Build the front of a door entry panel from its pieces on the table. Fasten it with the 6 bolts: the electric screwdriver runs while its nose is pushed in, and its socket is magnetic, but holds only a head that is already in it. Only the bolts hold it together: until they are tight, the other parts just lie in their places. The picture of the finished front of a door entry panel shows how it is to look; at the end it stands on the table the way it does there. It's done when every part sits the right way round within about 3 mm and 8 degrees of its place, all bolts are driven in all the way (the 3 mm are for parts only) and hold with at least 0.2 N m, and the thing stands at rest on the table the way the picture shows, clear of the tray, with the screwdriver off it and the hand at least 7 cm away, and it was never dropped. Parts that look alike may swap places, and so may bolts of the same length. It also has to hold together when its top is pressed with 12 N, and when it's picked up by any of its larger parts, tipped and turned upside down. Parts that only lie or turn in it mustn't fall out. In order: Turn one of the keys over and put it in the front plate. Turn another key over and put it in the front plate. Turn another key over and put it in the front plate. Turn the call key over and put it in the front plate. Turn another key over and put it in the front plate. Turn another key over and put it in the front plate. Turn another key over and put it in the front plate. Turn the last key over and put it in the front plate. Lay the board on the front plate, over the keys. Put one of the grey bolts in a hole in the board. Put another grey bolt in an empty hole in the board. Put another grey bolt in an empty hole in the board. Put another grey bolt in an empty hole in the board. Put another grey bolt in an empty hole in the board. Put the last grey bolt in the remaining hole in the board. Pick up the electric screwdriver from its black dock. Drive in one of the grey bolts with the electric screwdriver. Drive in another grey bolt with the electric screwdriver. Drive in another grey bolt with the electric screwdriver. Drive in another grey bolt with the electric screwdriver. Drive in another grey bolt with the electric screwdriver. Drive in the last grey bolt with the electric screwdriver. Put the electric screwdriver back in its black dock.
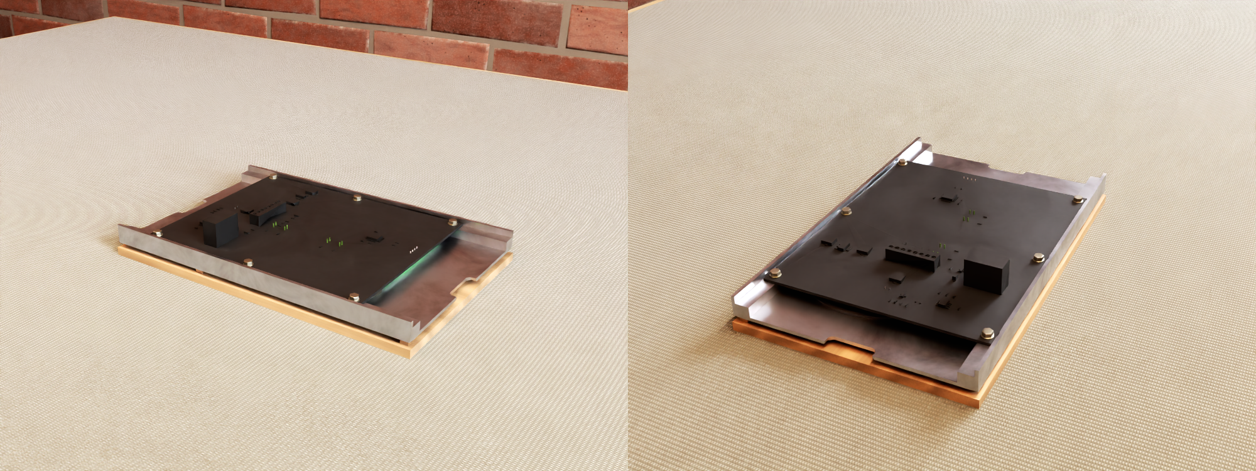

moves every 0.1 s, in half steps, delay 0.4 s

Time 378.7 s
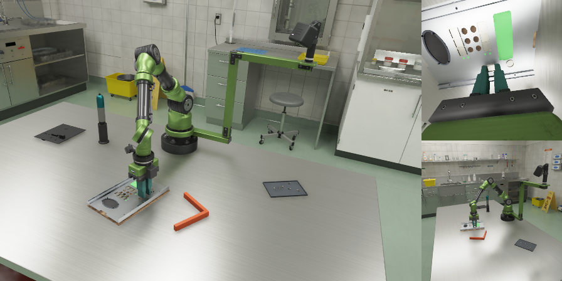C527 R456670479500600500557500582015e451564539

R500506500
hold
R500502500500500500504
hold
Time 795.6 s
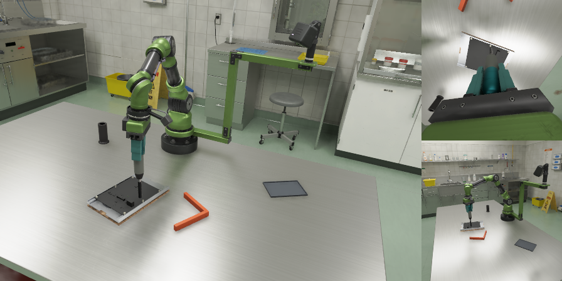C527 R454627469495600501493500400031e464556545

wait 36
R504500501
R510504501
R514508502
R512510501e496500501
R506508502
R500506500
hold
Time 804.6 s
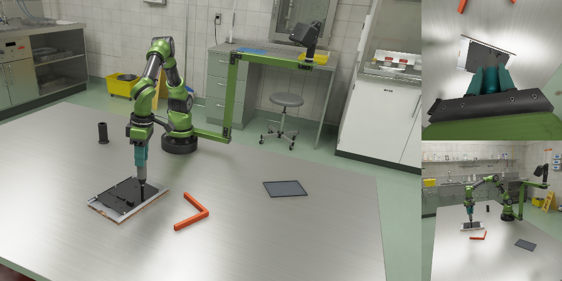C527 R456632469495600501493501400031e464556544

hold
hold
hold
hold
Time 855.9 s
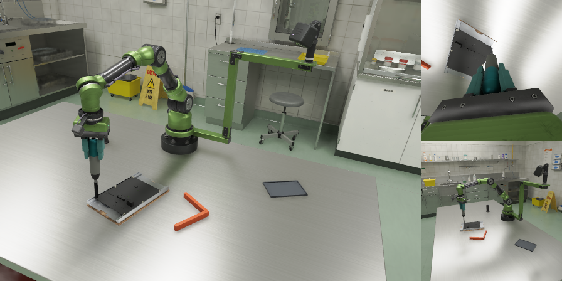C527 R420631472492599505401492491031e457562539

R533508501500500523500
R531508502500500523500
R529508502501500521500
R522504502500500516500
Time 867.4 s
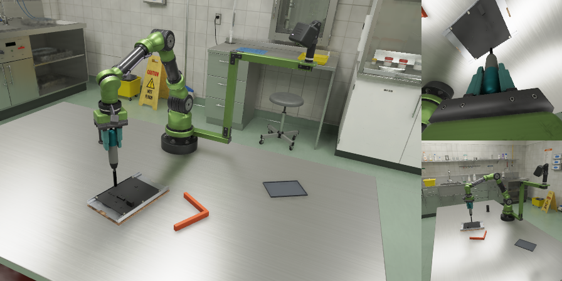C527 R429630488497600505417500444031e462552554

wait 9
R500500500
R500504500
R500506500
R500508500
R500508500
R500508500
hold
R500508500
hold
R499510502
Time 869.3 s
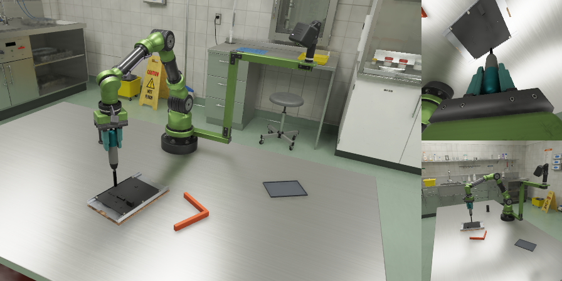C527 R429631488497600505417500444031e461552554

hold
R500510500
R500510500
R500510500
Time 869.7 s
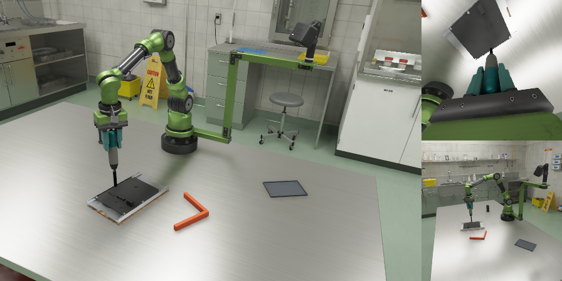C527 R429631488497600505417500444031e461552553

hold
hold
R500510500
hold
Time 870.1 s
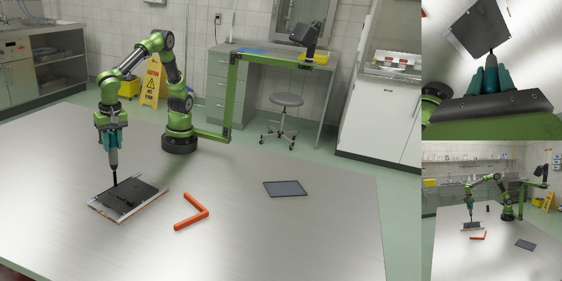C527 R429631488497600505417500444031e461552553

hold
hold
hold
hold
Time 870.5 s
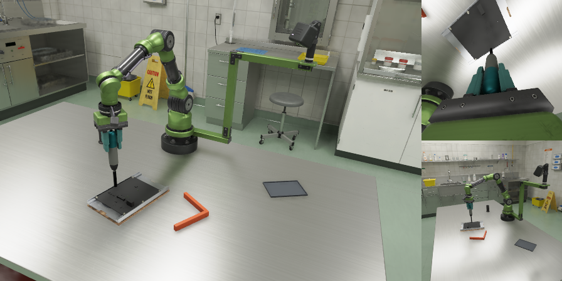C527 R429632488497600505417501444031e461552553

hold
hold
hold
hold
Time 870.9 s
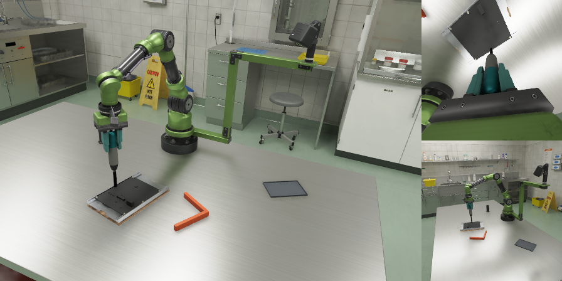C527 R429632488497600505417501444031e461552553

hold
hold
hold
hold
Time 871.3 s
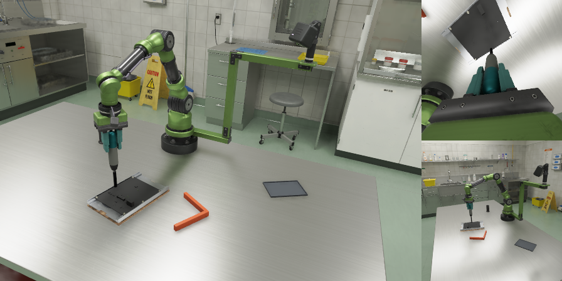C527 R429632488497600505417501444031e461552553

hold
hold
hold
hold
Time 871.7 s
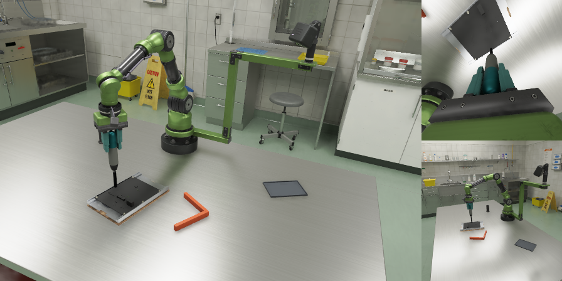C527 R429632488497600505417501444031e461552553

R499500502
R499494502
hold
R500500500
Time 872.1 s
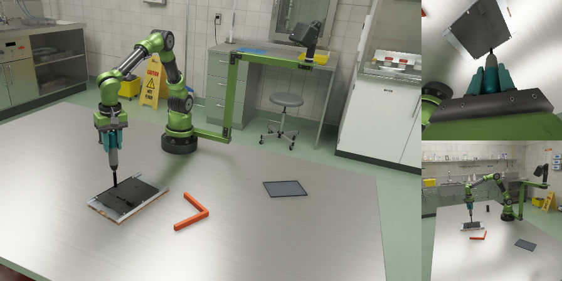C527 R429632488497600505418501443031e461552553

hold
hold
hold
hold
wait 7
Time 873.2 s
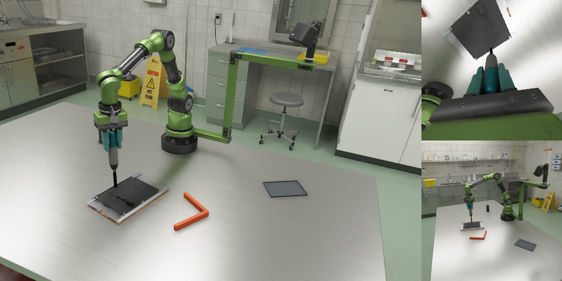C527 R429631488497600505417500444031e461552554

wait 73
R502500501
R510500501500500506500
R519500499501500513500
R525500499499500518500
R529500502499500520500
R531502500500500523500
R533504501500500523500
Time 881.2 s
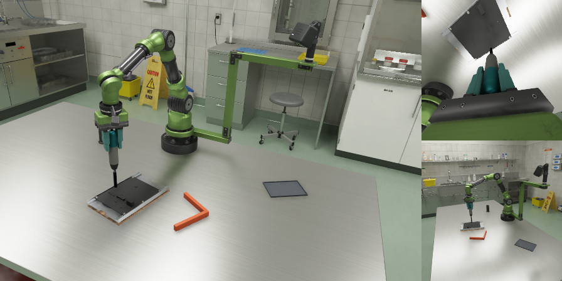C527 R430631488493600505417497444031e464551554

R533506501499500525500
R531506500499500525500
R529508500500500523500
R527506501501500521500
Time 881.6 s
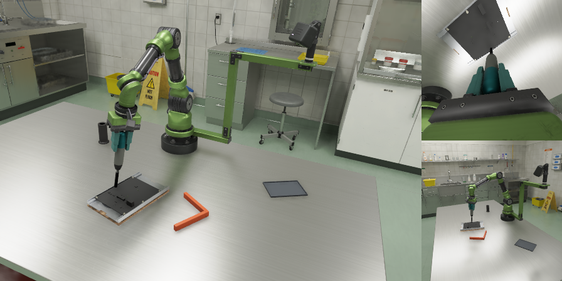C527 R437632488477597505419483444031e469549557

R521502499500500515500
R513496499500500508500
R502486501501500498500
R489472503501500490500
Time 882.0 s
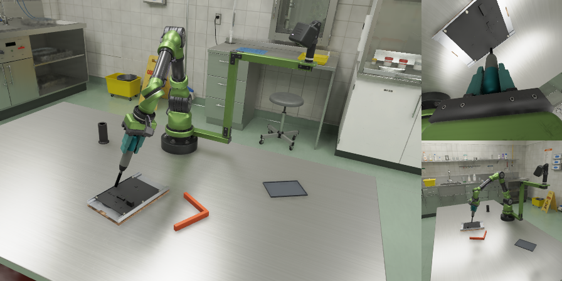C527 R444634488459591504423468444031e474549557

R471454509501500480500
R455442519501500473500
R440436536501500467500
R429436553499500466500
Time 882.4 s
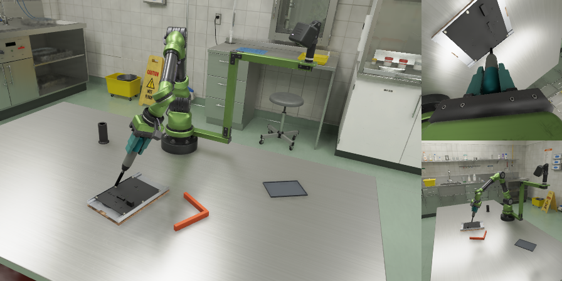C527 R445632489457590504424466444031e474548558

R426438567500500469500
R429444576501498473500
R440456583501498480500
R449468588501500488500
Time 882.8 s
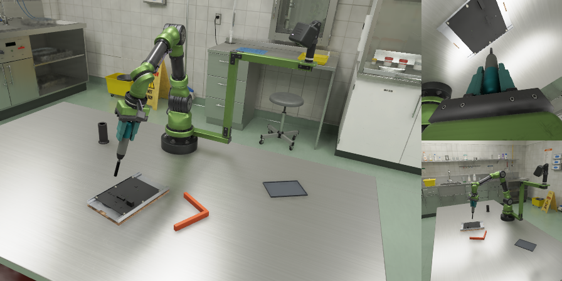C527 R434620494478597505418484444031e470546565

R454476591
R456482592500500500500
R453488589
R451492588
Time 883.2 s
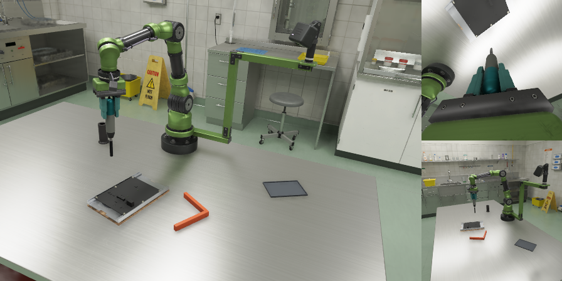C527 R420609512496600505417500444031e469545572

R451496588
R451498588
R455500589
R460502593
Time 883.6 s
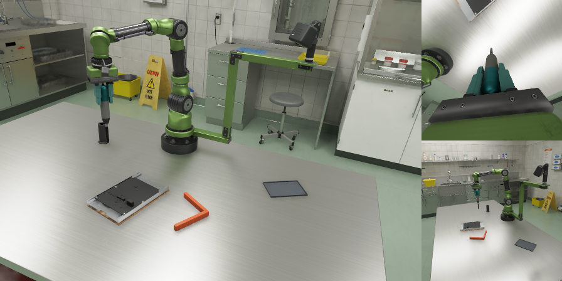C527 R410606531497600504417500444031e472544579

R462502593
R466500592
R470498593
R475498591
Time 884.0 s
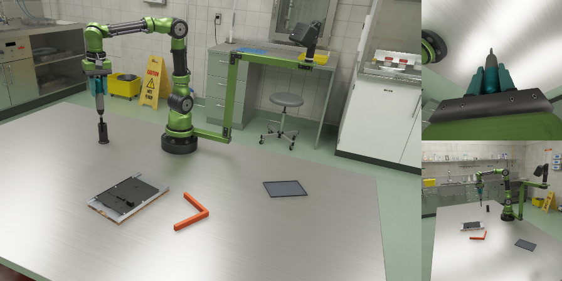C527 R400606551497600504417500444031e472544582

R481500576
R487502556
R493506533
R496506515
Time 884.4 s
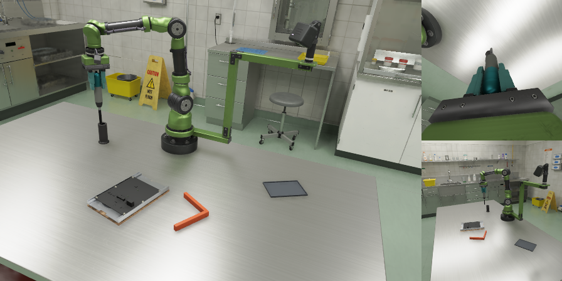C527 R393606572497600504417500444031e471544583

hold
hold
hold
hold
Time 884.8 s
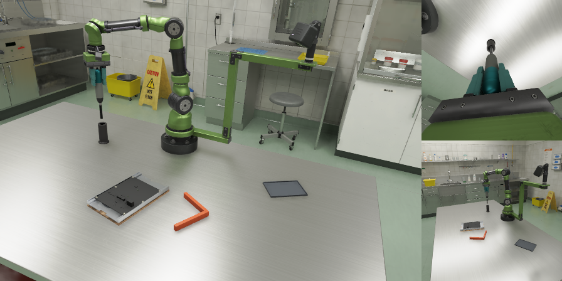C527 R390607582497600504417500444031e469544583

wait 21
R500500500
R502510501
R502522501
R500538500
R499554502
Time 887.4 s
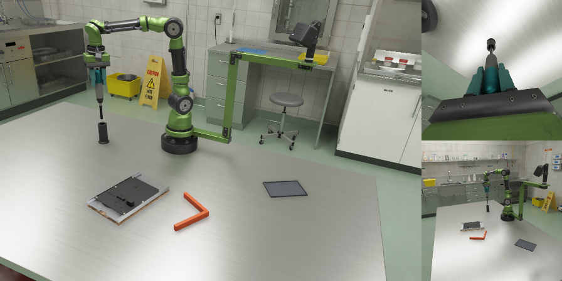C527 R390608583497600504417500444031e469544583

R502566501
R502570501
R500562500
R500548500
